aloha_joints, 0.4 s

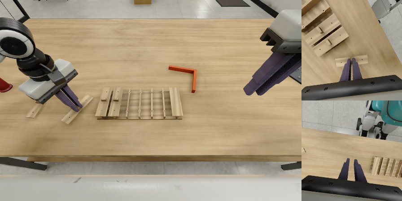R joints 100 62 -70 121 -70 112 -116, 347 -268 168, 0 0 -100, 0 100 0, 18. L joints 75 64 -72 120 86 -97 -60, 389 278 19, 1 0 -100, -90 43 -1, 7. Torso joints 209. Base. Camera 142 0 408, 58 0 -82, 0 -100 0
[1.309, 1.112, -1.252, 2.095, 1.507, -1.698, -1.051, 0.05, 1.742, 1.088, -1.216, 2.112, -1.222, 1.951, -2.030, 0.14, 0.209, 0.000, 0.000, 0.000]

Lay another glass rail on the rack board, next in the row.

[1.384, 1.070, -1.201, 2.078, 1.590, -1.792, -1.006, 0.00, 1.741, 1.088, -1.216, 2.111, -1.222, 1.950, -2.031, 0.14, 0.209, 0.000, 0.000, 0.000]
